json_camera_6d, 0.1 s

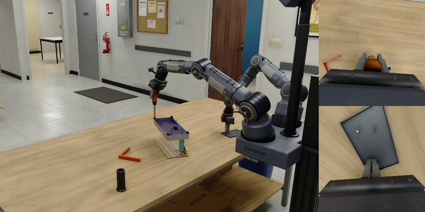R 464 178 2166, -1 96 29, 19 28 -94, 2. L -36 -63 1989, -30 78 55, 72 -20 66, 29. Base. Camera 793, 1 -96 -28
{"right": {"position": [0.464, 0.178, 2.166], "rotation": [0.982, -0.041, 0.183, 0.187, 0.283, -0.941], "gripper": 0.002}, "left": {"position": [-0.036, -0.063, 1.989], "rotation": [-0.627, -0.594, 0.504, 0.721, -0.197, 0.664], "gripper": 0.029}, "base": [0.000, 0.000, 0.000]}

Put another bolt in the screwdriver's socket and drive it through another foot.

{"right": {"position": [0.464, 0.179, 2.167], "rotation": [0.982, -0.041, 0.183, 0.187, 0.284, -0.940], "gripper": 0.003}, "left": {"position": [-0.036, -0.059, 1.989], "rotation": [-0.628, -0.591, 0.506, 0.722, -0.199, 0.663], "gripper": 0.000}, "base": [0.000, 0.000, 0.000]}
